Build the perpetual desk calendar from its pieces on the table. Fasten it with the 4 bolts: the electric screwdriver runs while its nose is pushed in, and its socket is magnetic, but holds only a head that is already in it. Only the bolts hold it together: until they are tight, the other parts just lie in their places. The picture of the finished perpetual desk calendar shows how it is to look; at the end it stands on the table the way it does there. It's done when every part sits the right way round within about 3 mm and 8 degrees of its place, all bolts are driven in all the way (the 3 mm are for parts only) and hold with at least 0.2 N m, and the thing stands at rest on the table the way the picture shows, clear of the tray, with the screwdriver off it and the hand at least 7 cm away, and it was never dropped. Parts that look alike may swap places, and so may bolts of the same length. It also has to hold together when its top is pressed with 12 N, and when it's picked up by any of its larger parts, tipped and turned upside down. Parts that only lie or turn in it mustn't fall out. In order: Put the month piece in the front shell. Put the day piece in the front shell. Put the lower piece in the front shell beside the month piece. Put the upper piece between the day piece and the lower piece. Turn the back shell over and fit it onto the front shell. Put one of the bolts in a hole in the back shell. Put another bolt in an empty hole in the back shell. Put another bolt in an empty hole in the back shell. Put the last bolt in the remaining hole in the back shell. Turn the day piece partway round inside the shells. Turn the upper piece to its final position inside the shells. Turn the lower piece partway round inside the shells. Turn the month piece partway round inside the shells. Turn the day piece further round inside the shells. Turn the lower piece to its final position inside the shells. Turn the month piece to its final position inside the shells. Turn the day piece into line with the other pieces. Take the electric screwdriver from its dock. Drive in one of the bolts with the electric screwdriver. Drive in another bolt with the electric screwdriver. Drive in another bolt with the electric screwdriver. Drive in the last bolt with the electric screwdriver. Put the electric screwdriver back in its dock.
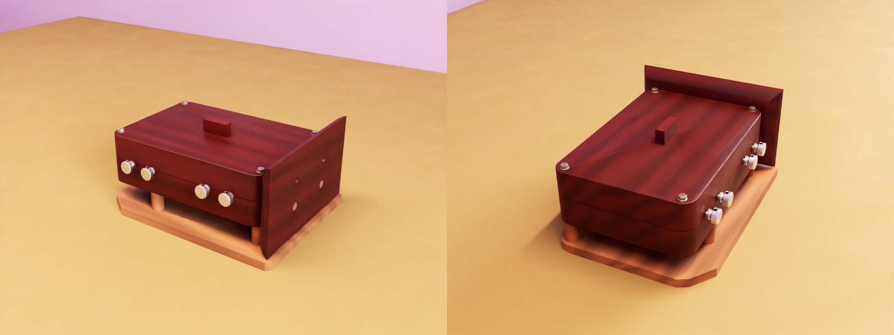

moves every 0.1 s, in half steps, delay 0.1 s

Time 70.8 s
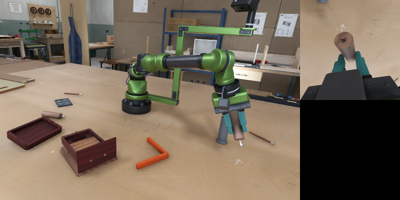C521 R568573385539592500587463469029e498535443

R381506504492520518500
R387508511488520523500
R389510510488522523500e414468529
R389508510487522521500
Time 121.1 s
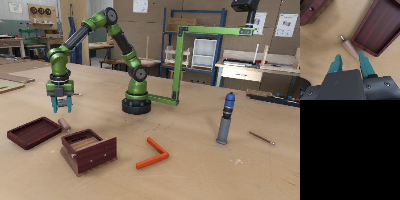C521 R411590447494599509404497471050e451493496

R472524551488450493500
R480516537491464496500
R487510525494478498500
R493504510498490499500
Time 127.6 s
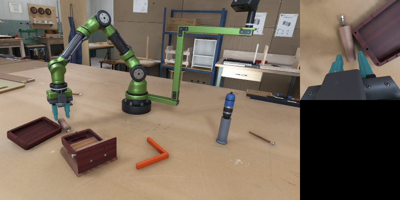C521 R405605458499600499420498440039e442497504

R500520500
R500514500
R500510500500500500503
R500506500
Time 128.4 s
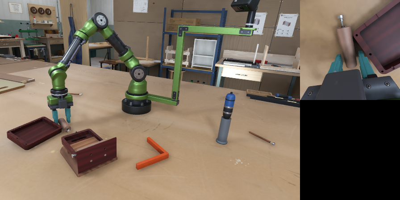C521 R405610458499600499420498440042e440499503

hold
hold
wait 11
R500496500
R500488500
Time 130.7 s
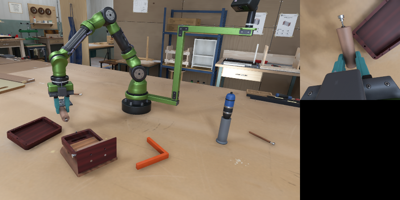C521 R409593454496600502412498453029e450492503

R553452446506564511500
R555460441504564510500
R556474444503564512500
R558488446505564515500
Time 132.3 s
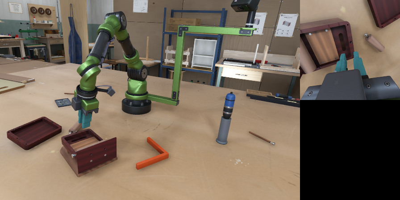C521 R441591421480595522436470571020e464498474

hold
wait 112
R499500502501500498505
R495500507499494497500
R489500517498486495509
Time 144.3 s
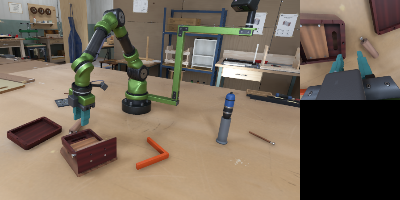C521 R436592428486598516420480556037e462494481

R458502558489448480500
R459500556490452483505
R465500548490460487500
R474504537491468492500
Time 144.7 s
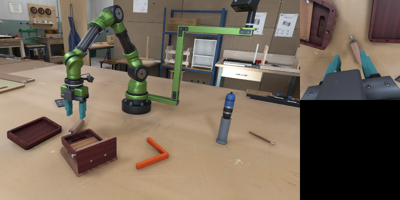C521 R427592441496600504403495524051e458490494

R484516523493480495500
R493522512497490497500
hold
R500504500500500500504
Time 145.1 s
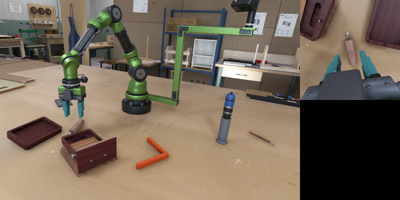C521 R424595445500600500401500511051e456490498

hold
hold
hold
R500500500500500500497
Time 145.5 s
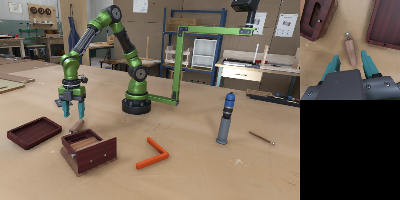C521 R424596445499600500401499511055e456490498

hold
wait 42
R500500500500500500503
R500508500
R500518500500500500492
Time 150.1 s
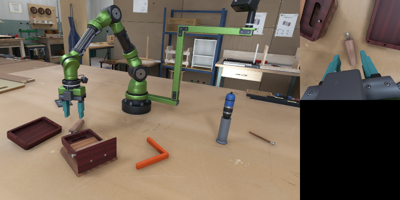C521 R424596445499600500401499511052e456490498

R500538500
R498554499502500501487
R500556500
R500546500500500500488
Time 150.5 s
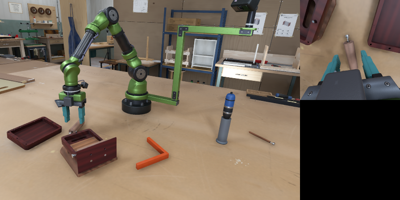C521 R424605445499600501401499511042e451494494

R500530500
R500516500
R500506500
hold
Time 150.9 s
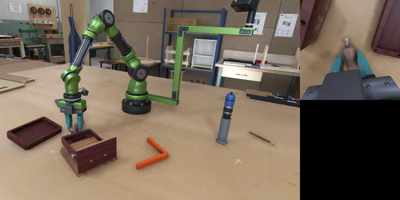C521 R424610445499600500401499511038e449496492

hold
R500500500500500500483
hold
hold
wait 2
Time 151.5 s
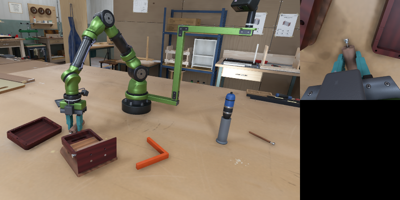C521 R424611445499600500401499511030e448496492

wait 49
R500498500
R500494500
R498488499
R498478499
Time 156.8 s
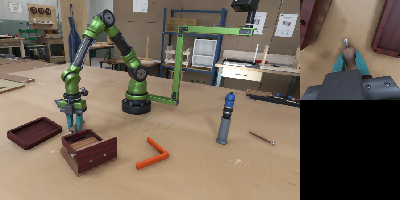C521 R424610445499600500401499511029e449496492

R500466500
R502458501
R503454499
R503454493502504501500
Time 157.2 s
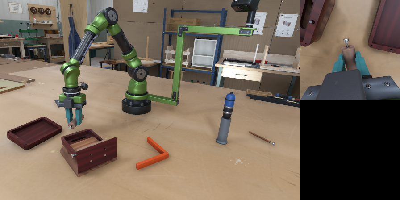C521 R424602445499600500401499511029e452493495

R504456486504508502500
R508464477505516504500
R510476467506524507500e506502485
R512486457507528509500
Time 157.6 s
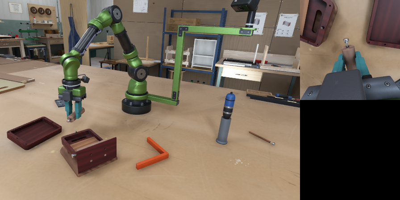C521 R425593441497600503402496520029e457491495

R515492454509532510500
R516496452508536512500
R515498450506536511500
R516498448506534511500
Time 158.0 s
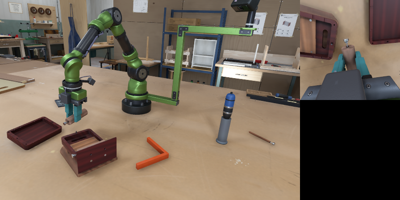C521 R428592431491599510411487544029e457493488

R517498449507534514500
R518498447505534515500
R517498451505532515500
R513500460503526512500
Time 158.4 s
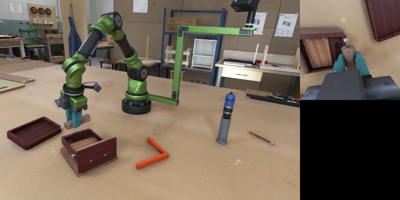C521 R432591420485597518427477564029e459498477

R511504470502520510500
R506512481502512505500
R502516490501506503500
R501510498
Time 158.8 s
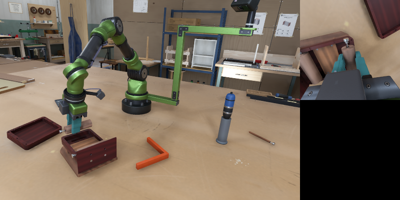C521 R434593414481596522437471572029e461503469

hold
hold
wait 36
R500502500
R500504500
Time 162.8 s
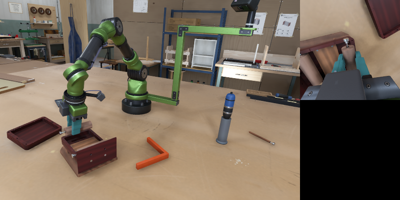C521 R434594414481596522438471573029e461503468

R500510500
R501516498
R501520498
R500520500497500503500
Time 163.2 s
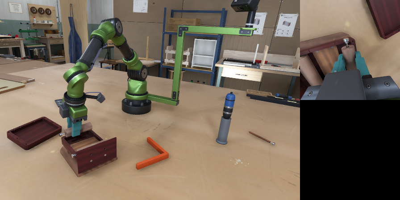C521 R434596414481596522438471573029e461504468

R500518500496500505500
R498514499495500507500
R498510499495500507500
R500504500
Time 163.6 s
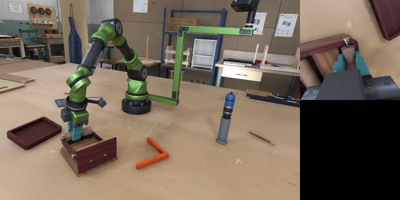C521 R434600413478596519439471574029e461505467

R502502501
hold
hold
R502504501502502496500
R502506501504502495500
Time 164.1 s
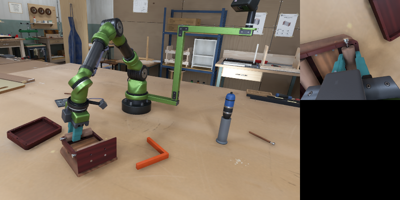C521 R434600413477596518439471574029e462504467

R502506501504500495500
R502504501502500496500
R502504501502500496500
R502504501
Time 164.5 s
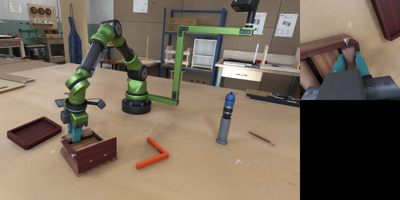C521 R434601414480596521438471573029e460506466

hold
hold
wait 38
R502502501501502498514
R502502501501502498506
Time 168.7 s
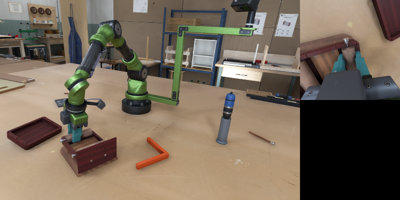C521 R434602414481596521438471573029e460506466

R502500501500500500500
R500500500
hold
hold
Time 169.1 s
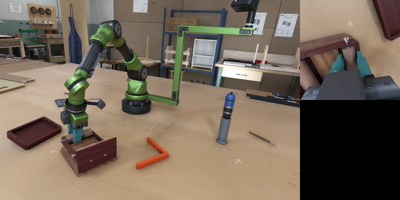C521 R434602414481596522438471573035e460506466

hold
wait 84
R501494498
R501488498
R501474498500502500500
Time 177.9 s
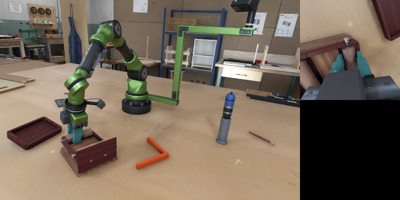C521 R434601413481596522438471573035e460506466

R500460500500504500500
R493454512497512503500
R481456529494524504500
R467462551491540507500
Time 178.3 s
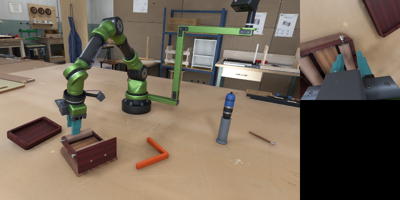C521 R433592415481596521443472577035e462503469

R458472569488554508500
R449480579487562510500
R443482582487564510500
R440484585485566509500
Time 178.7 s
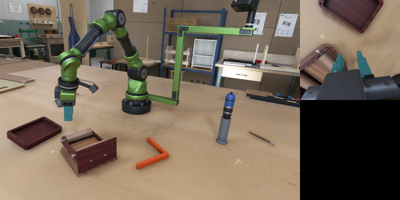C521 R423587430484597519481478596035e462495479

R438484585485566509500
R440484585488566508500
R443484584488566508500
R443486584488566508500
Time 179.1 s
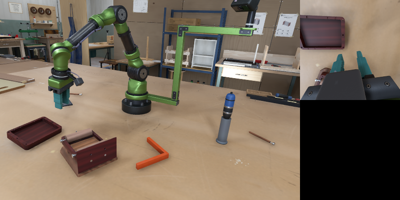C521 R410583449487598516531489594035e463490490

R441486584488566508500e492492534
R441486584491566507500
R439484583491566507500
R443486584489566506500
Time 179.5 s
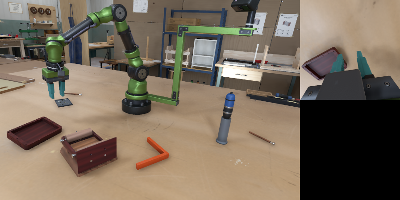C521 R397580467489598514573499568035e462488497

R451488586490566504500
R464496589491566505500
R478506593491566505500
R493514595492566503500
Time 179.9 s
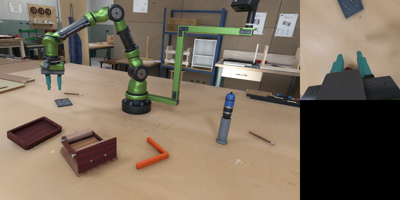C521 R388578486491599511597506524035e460488501

R503520595492566503500
R510522595492566503500
R511522596492568503500
R511522596493568501500
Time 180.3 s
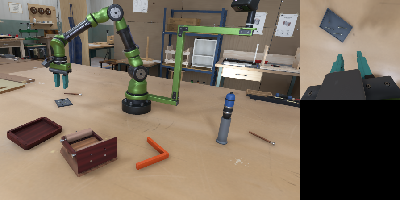C521 R388583507494600508596508473035e460487505

R510524593494566500500
R510528595494566500500
R511528598496568500500e475508522
R513526599496568500500
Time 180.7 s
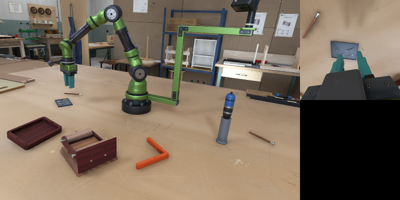C521 R391588529497600505570506429035e457488509

R512526594496566500500
R512524594496566498500e457522508
R510524595497566497500e446530499
R508522584497560497500e443536496
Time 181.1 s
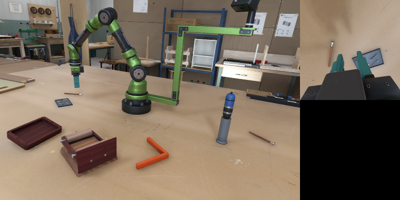C521 R393594550499600502526502404035e449491513

R506520572498552499500
R504514552500538500500e465526505
R504508532500524500500
R503504514
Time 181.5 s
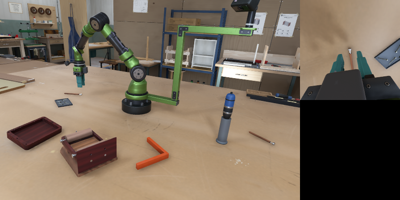C521 R395598564501600500492501400035e439498514

hold
hold
hold
hold
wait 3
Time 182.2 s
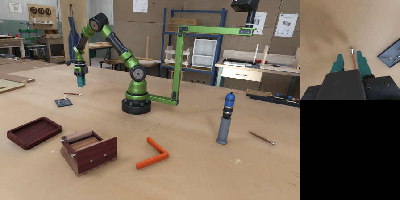C521 R395598565501600500490501401035e438499514

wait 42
R500500500500502500503
R500506500e492508492
R501514498500500500492
R502530494
R506548492500502500483
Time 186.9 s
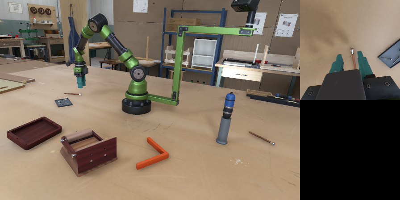C521 R395599565501600500489501401038e437500513

R506554492e473526493
R503550493500502500487e469532487
R502538496
R500522500
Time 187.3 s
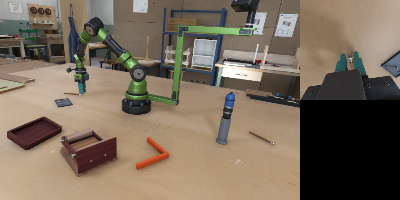C521 R396610563501600500488500401020e431505512

hold
R500502500
R500500500500500500486
hold
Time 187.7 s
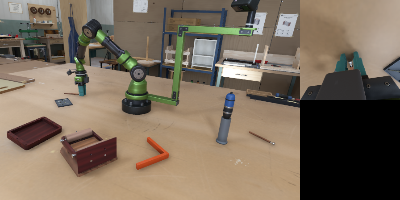C521 R396613563501600500488500401020e430507512

hold
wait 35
R500496500
R500488500
R498472490500494500500
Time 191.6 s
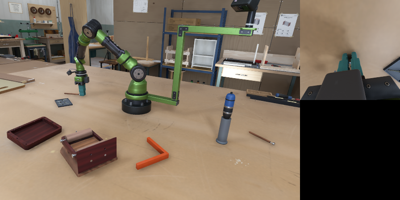C521 R396613563501600500488500401011e430507512

R497454477498484499500
R493442456497470497500
R489440434495456496500
R485448418493446497500
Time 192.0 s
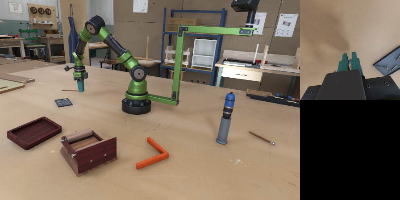C521 R395604558502600500500500400011e435502509

R483460406491438496500
R482468399488434497500
R481470396488432497500
R481472396487434499500
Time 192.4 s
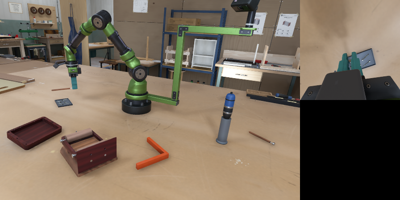C521 R392594538505600495544493410011e444496504

R481472396487434501500
R483474397487434501500
R483472395487434501500
R483472395486434503500
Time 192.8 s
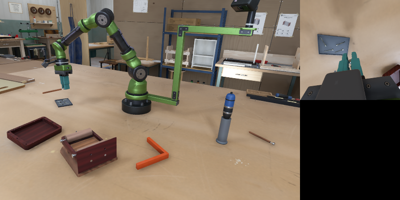C521 R387588515510599490582487444011e448494502

R480470398483436504500
R482470399483436504500
R485472398483434504500
R493476399482436506500
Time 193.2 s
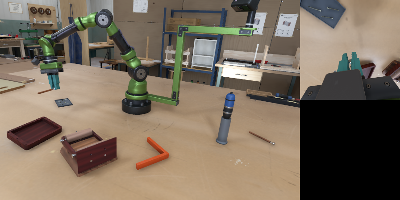C521 R384581492514598485598485491011e447495499

R505484402482438506500
R521494405483440508500
R537502407483442508500
R552506409482442507500
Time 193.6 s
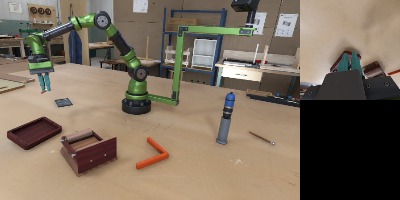C521 R385578471518597481591491540011e446496496

R557508411482442507500
R560512410481444509500
R560512408481444509500
R561510406481444509500
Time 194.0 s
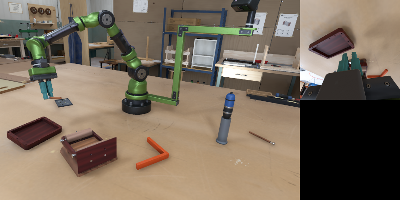C521 R397580451521595477566504575011e450495493

R561510406481444509500
R560510408478446510500
R560512410477446512500
R558512409477446512500
